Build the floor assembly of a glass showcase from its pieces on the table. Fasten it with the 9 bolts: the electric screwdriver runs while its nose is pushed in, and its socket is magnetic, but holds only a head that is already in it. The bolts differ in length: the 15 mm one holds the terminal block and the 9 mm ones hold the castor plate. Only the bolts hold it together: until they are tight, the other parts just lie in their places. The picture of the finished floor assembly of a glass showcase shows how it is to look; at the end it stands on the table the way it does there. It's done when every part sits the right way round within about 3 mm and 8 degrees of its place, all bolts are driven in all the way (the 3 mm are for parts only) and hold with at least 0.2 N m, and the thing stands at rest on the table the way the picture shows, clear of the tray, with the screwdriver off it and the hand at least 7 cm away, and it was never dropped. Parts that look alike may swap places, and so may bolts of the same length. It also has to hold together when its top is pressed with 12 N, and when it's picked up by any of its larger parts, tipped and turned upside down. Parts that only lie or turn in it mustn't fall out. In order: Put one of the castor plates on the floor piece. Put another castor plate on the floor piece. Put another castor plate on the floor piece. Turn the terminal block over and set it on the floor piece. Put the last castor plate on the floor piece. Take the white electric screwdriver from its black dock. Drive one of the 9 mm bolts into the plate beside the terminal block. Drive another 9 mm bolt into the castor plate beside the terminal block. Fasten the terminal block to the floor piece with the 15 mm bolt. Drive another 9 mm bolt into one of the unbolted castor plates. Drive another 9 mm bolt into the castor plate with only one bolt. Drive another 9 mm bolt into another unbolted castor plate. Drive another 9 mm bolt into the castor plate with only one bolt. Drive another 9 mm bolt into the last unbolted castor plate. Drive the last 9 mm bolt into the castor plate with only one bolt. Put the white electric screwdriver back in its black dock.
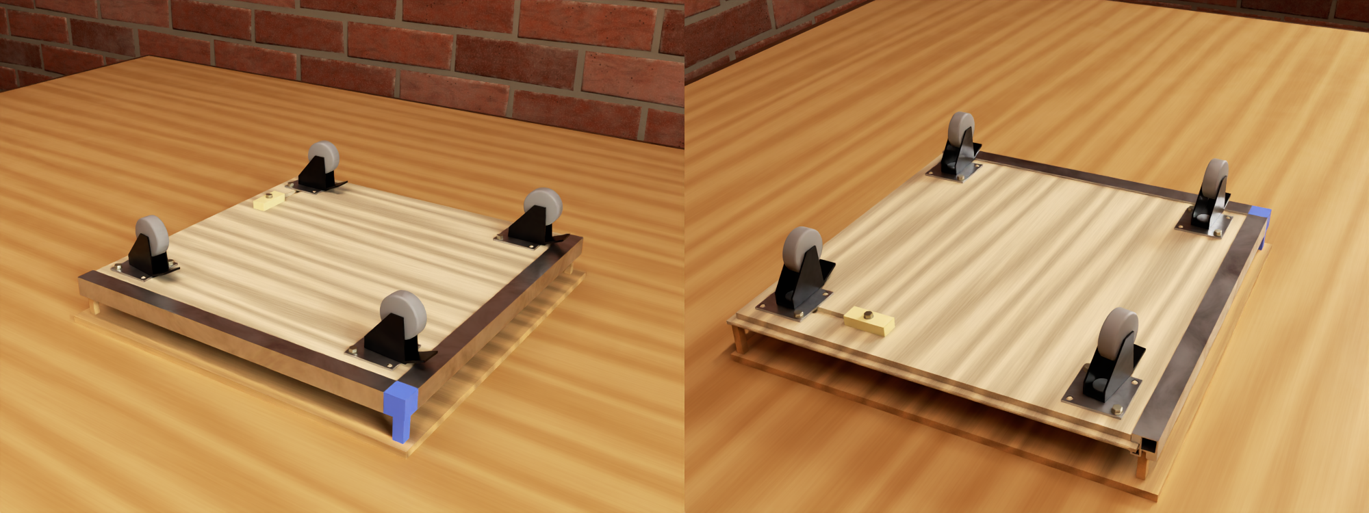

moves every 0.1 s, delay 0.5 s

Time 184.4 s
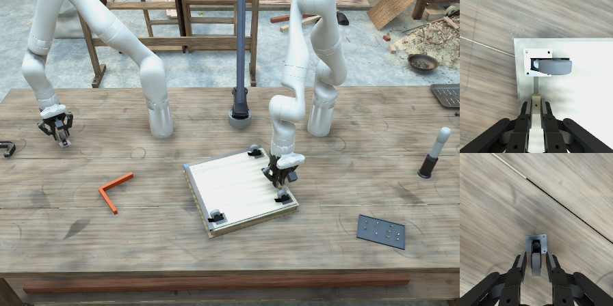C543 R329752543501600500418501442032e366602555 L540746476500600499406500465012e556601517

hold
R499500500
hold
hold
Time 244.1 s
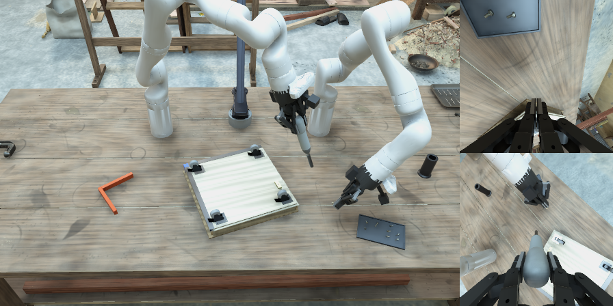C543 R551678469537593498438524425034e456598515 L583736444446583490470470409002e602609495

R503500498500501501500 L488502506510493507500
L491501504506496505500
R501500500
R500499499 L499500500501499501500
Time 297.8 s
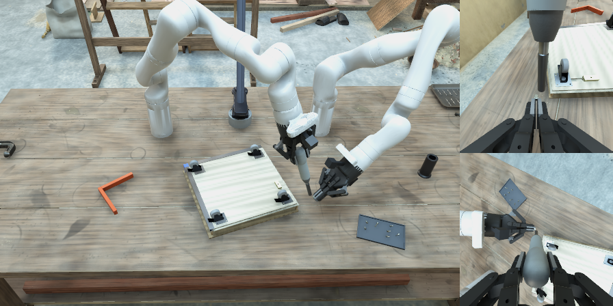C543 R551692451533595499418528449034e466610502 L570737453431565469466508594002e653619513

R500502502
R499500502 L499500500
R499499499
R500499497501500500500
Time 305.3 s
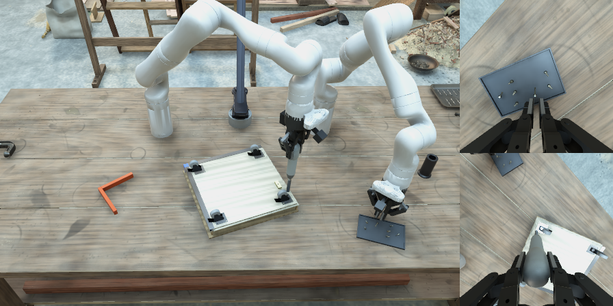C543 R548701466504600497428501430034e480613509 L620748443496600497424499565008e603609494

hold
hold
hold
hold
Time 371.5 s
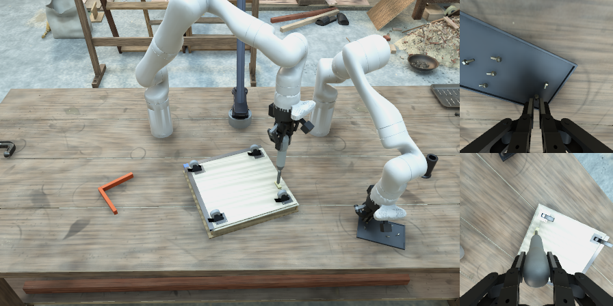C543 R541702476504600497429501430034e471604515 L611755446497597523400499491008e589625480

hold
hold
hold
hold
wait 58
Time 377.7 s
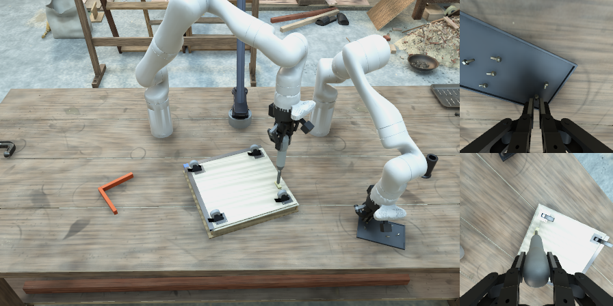C543 R541702476504600497429501430034e471604515 L611755446497597523400499491008e589625480

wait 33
R500500500
hold
R500499500
R500498500
hold
hold
R500497500
hold
hold
hold
hold
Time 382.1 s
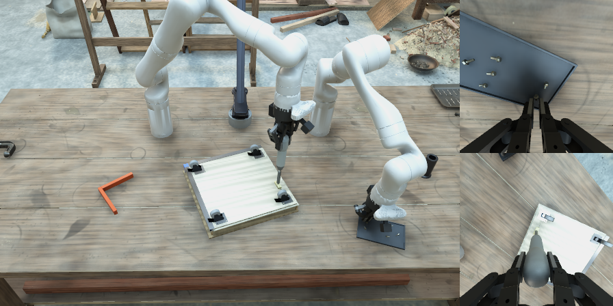C543 R541702476504600497429501430034e472604515 L611755446497597523400499491008e589625480

hold
hold
hold
hold
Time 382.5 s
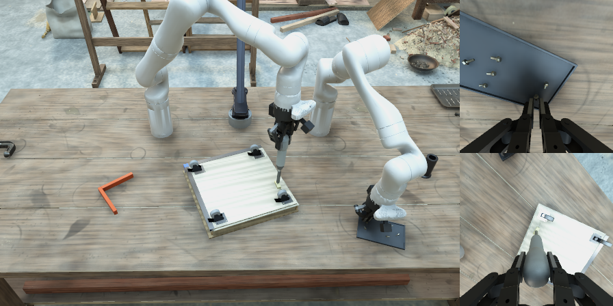C543 R541701476503600497429500430034e472604515 L611755446497597523400499491008e589625480

hold
hold
hold
hold
hold
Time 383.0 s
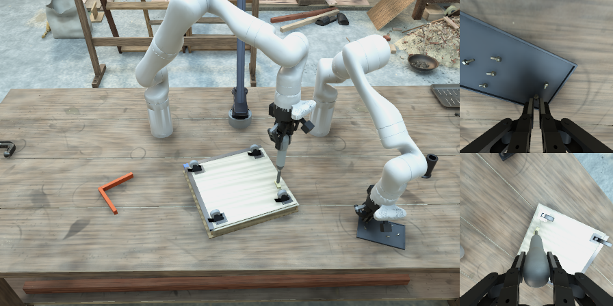C543 R541701476503600497429500430034e472604515 L611755446497597523400499491008e589625480

hold
hold
hold
hold
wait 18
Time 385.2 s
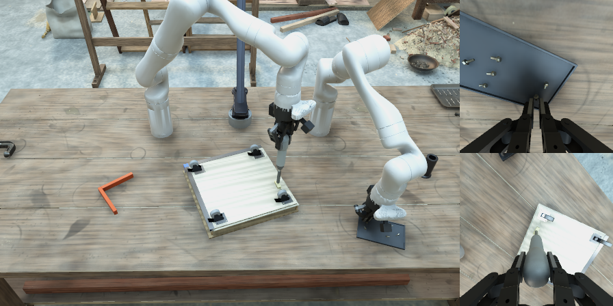C543 R541701476503600497429500430034e472604515 L611755446497597523400499491008e589625480

hold
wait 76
R501499500
hold
R501499500
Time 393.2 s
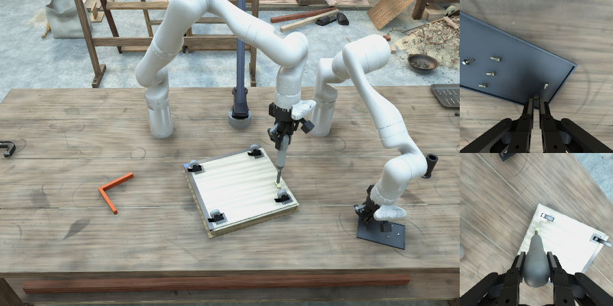C543 R541701476503600497429500430034e472604515 L611755446497597523400499491008e589625480

R501500500
hold
hold
R500498499500500499500
hold
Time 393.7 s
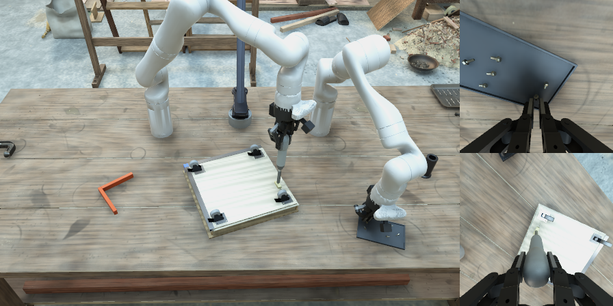C543 R541701476503600497429500430034e472605515 L611755446497597523400499491008e589625480

hold
hold
hold
hold
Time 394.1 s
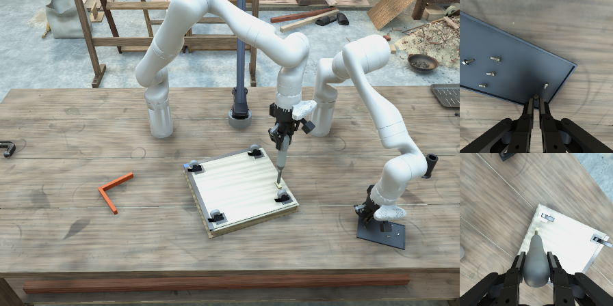C543 R541702476503600497429500430034e472605515 L611755446497597523400499491008e589625480

hold
hold
hold
hold
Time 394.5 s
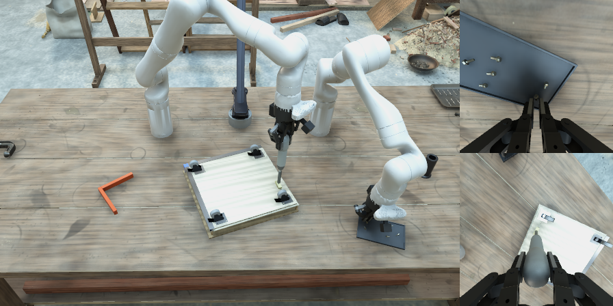C543 R541701476504600497429501430034e472605515 L611755446497597523400499491008e589625480

hold
hold
hold
hold
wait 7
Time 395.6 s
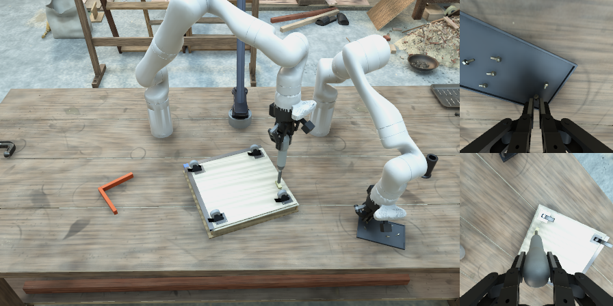C543 R541701476504600497429501430034e472605515 L611755446497597523400499491008e589625480

hold
hold
hold
hold
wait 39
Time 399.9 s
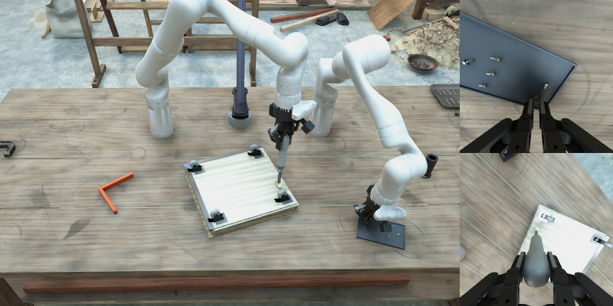C543 R541701476504600497429501430034e472605515 L611755446497597523400499491008e589625480

hold
hold
R500500500
R499500500
hold
hold
hold
R500499501
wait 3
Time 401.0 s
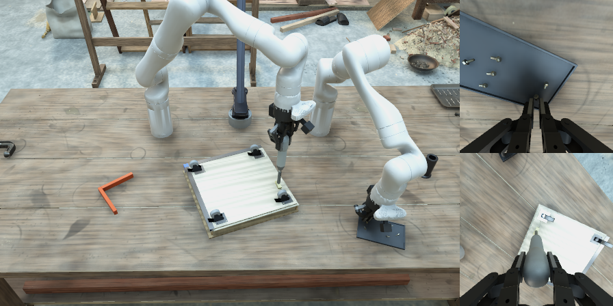C543 R541702476504600497429501430034e472604515 L611755446497597523400499491008e589625480

hold
hold
hold
hold
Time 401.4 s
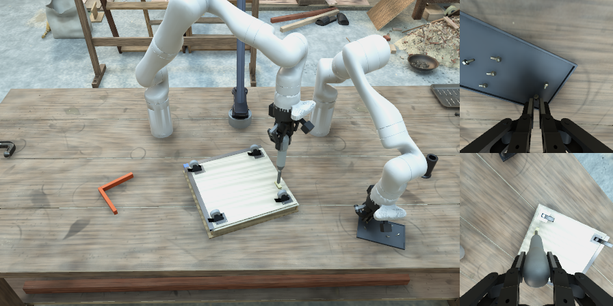C543 R541702476504600497428501430034e471604515 L611755446497597523400499491008e589625480

hold
hold
hold
hold
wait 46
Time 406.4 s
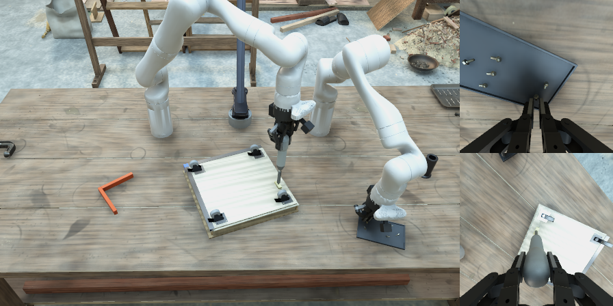C543 R541702476504600497429501430034e471604515 L611755446497597523400499491008e589625480

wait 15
R499499500
R499500500
hold
hold
R500500500
hold
hold
R500500500
hold
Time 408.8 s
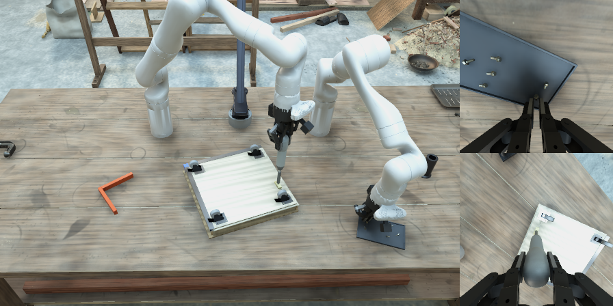C543 R541702476504600497429501430034e471604515 L611755446497597523400499491008e589625480

hold
hold
hold
hold
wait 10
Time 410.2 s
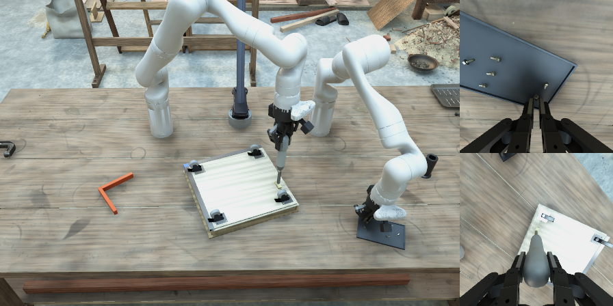C543 R541702476504600497429501430034e471604515 L611755446497597523400499491008e589625480

hold
hold
hold
hold
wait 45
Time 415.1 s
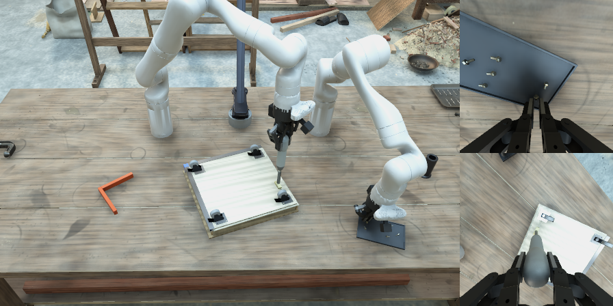C543 R541702476504600497429501430034e471604515 L611755446497597523400499491008e589625480

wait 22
R500501500
R500503500
R500505500
R500508500
R500509500
R500510500
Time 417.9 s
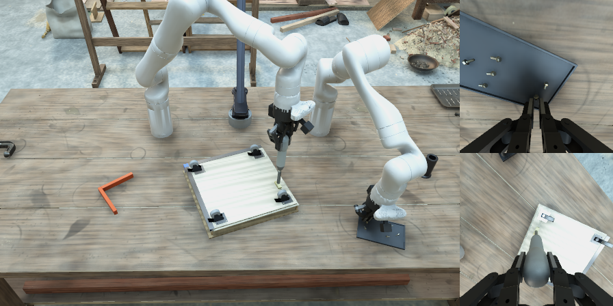C543 R541702476504600497429501430034e471604515 L611755446497597523400499491008e589625480

R500511500 L500501500500500500492
hold
hold
hold
hold
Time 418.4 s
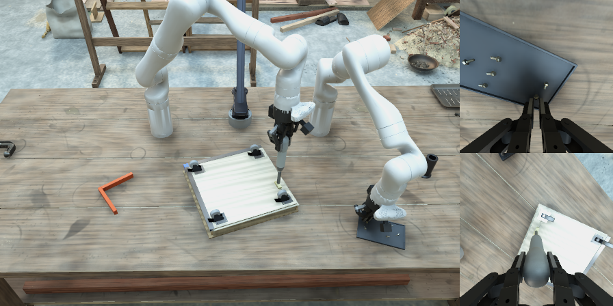C543 R541703476504600497429501430034e472604515 L611755446497597523400499491008e589625480

hold
hold
L500500500
L500499500
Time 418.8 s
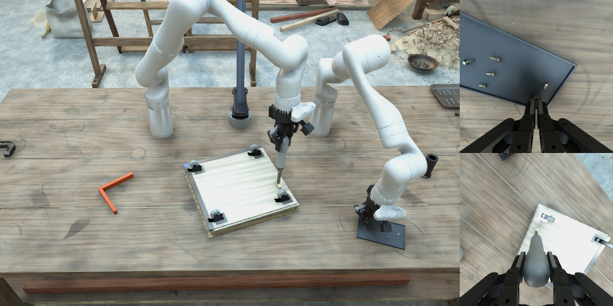C543 R541703476504600497429501430034e472605515 L611755446497597523400499491002e589625480

L500496500
R499510500 L500492499
L499489499500501500500
L498487500500502501500
